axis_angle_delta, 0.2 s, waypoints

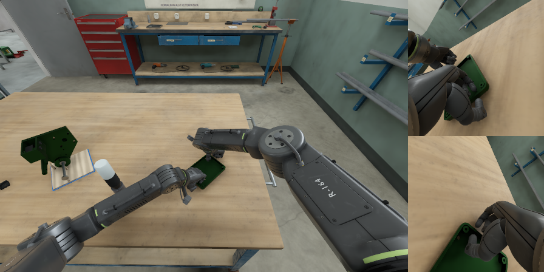R 612 -37 2, -10 9 -99, 71 -69 -14, 9, tips 15 24 90, 15 54 92, 5 36 63, -8 34 55, -18 32 50. L 471 28 3, 6 -6 -100, -70 70 -9, 9, tips 15 -24 90, 15 -55 92, 5 -36 62, -8 -34 55, -18 -33 50. Base. Camera 137 1 607, 72 0 -69, 0 -100 0

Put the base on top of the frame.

right position: -0.1 0.1 -0.2; gripper: 0.5; thumb: 0.0 0.2 0.0; index: 0.0 -0.3 -0.1; middle: 0.0 0.0 0.0; ring: 0.0 0.0 0.0; little: 0.0 0.0 0.0
left position: 0.0 0.0 -0.2; gripper: 0.4; thumb: 0.0 -0.4 0.0; index: 0.0 0.3 -0.1; middle: 0.0 0.0 -0.1; ring: 0.0 0.0 0.0; little: 0.0 0.0 0.0
base: 0.0 0.0 0.0
